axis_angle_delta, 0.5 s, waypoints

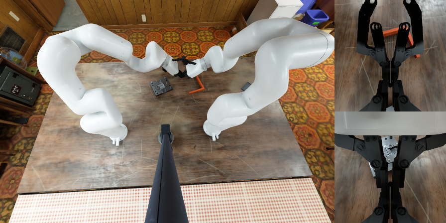R 437 -145 113, 0 77 -64, 100 0 0, 2. L 437 -114 139, 0 -64 -77, -100 0 0, 6. Camera -104 -3 782, 36 -2 -93, -5 -100 0

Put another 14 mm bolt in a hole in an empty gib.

right position: 0.0 -0.1 0.2; gripper: 1.1
left position: 0.0 0.1 0.1; gripper: 0.0
